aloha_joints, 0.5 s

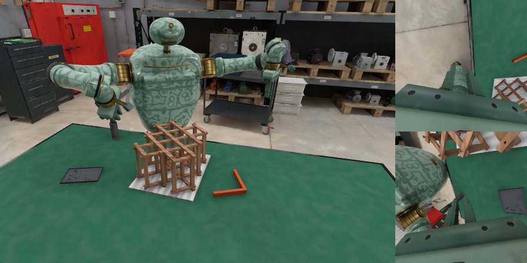R joints 123 52 -104 86 -107 153 97, 439 -289 263, -61 23 -76, 65 -41 -65, 13. L joints 122 76 -86 106 158 -143 123, 440 419 273, 0 0 -100, 56 -83 0, 26. Torso joints 223. Base. Camera 1312 -309 628, -82 33 -47, 37 93 2
[2.136, 1.331, -1.495, 1.857, 2.752, -2.498, 2.150, 0.24, 2.139, 0.900, -1.821, 1.495, -1.867, 2.663, 1.686, 0.12, 0.223, 0.000, 0.000, 0.000]

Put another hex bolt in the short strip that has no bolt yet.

[2.136, 1.332, -1.494, 1.858, 2.751, -2.498, 2.150, 0.24, 2.238, 0.935, -2.021, 1.379, -1.971, 2.730, 1.768, 0.12, 0.223, 0.000, 0.000, 0.000]
